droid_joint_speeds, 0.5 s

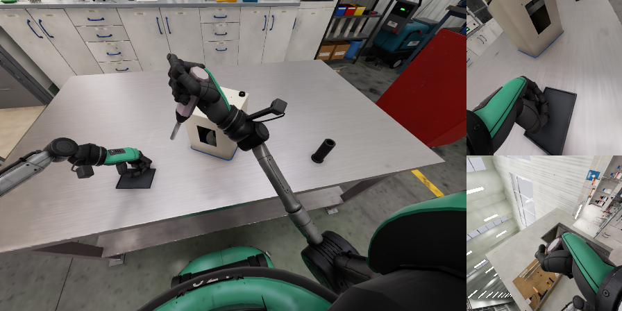R joints 13 7 -20 118 125 -36 -6, 411 38 380, -29 84 45, 90 8 43, 0, tips 36 65 102, 20 36 70, 5 35 70, -9 30 68, -21 28 67. L joints 48 60 -57 90 100 -53 -42, 486 229 0, -15 -11 -98, -55 83 -1, 0, tips 18 -38 106, 19 -56 108, 6 -43 73, -10 -40 66, -21 -39 59. Torso joints 229. Base. Camera 138 -18 510, 57 -15 -81, -22 -98 3

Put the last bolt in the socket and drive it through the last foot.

[0.00, 0.00, 0.00, 0.00, 0.00, 0.00, 0.00, 1.00, 0.000, 0.000, 0.000, 0.000, 0.000, 0.000, 0.000, 0.000, 0.000, 0.000, 0.000, 0.000, 0.000, 0.000, 0.000, 0.00, 0.00, 0.00, 0.00, 0.00, 0.00, 0.00, 1.00, 0.002, -0.014, -0.007, 0.003, 0.016, -0.007, 0.000, 0.000, -0.007, 0.000, 0.000, -0.005, -0.001, 0.000, -0.004, 0.000, 0.000, 0.000, 0.000]
